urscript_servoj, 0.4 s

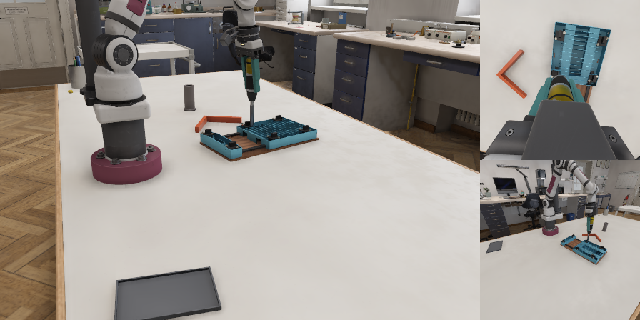R joints -17 24 106 -14 51 -8, 394 122 916, 12 3 -99, 22 -97 0, 33. Camera -107 -1009 1186, 35 86 -38, 93 -38 0
servoj([-0.3050, 0.4156, 1.8459, -0.2469, 0.8840, -0.1473])
rq_move(149)

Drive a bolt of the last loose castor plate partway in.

servoj([-0.3052, 0.4191, 1.8408, -0.2520, 0.8880, -0.1458])
rq_move(252)
